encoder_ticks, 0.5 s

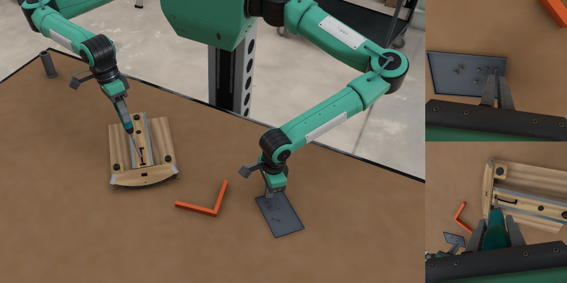R joints 84 28 -81 102 -94 79 -77, 583 -15 222, 10 30 -95, -49 -82 -31, 34. L joints 72 72 -92 106 -101 73 -12, 509 436 42, 0 0 -100, -74 -68 -1, 6. Torso joints 608. Base. Camera 1224 630 1034, -60 -33 -73, -47 88 0
3008,2372,1128,3206,979,2944,1171,34,2870,2868,997,3255,897,2880,1917,6,608,0,0,2048

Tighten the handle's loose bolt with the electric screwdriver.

3075,2268,1074,3160,1037,3117,1235,1,2871,2868,997,3257,897,2881,1918,8,608,0,0,2048
